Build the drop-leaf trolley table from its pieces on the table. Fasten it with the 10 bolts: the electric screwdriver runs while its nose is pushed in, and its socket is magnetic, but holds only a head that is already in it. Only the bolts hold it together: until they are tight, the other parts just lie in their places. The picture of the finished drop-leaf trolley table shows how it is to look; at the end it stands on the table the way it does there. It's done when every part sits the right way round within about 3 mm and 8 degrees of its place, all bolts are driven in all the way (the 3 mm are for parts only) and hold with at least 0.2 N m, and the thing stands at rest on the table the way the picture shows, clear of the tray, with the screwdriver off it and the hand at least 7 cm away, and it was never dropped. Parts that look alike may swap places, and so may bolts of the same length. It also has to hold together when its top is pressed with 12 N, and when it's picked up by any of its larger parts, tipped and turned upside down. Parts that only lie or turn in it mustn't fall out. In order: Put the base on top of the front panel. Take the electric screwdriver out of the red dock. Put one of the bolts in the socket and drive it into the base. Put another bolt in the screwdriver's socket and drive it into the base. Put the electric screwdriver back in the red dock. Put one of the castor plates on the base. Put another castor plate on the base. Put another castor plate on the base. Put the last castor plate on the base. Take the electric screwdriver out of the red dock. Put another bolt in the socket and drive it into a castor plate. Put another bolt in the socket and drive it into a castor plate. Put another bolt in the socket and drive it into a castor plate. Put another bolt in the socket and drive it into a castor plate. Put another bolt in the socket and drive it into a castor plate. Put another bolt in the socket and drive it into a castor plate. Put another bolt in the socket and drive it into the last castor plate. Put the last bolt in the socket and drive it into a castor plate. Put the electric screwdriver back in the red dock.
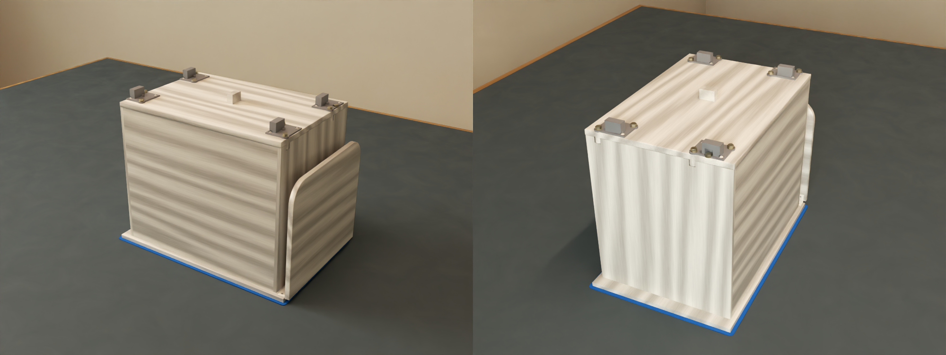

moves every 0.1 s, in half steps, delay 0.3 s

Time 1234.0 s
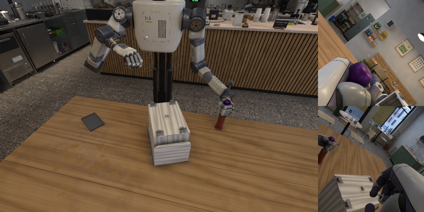C538 R473586433529594482579465449004t517533606i518561608m507543574r490540566l479539559e396605494 L579633412411491456455510589000t536435602i520464571m506465570r491468563l478469561e575622525

L496504495
L498504494
L499502494
L503504497
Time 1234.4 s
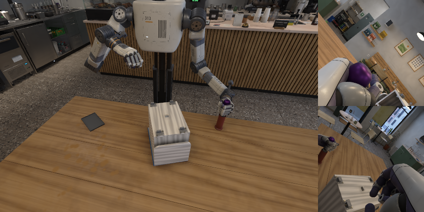C538 R474586433529594481579465449004t517533606i518561608m507543574r490540566l479539559e396605494 L579633412410492457456510589000t536435602i520464571m506465570r491468563l478469561e575622524

L503504503
hold
L503506503
Lr499490493
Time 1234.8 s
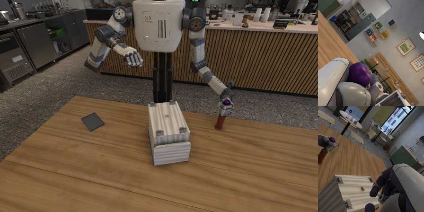C538 R473586433529594481579465449004t517533606i518561608m507543574r490540566l479539559e396605494 L579633411411492455455509589000t536435602i520464571m506465570r490468563l478469560e575622525

hold
Lm501490487
hold
Ll501491488
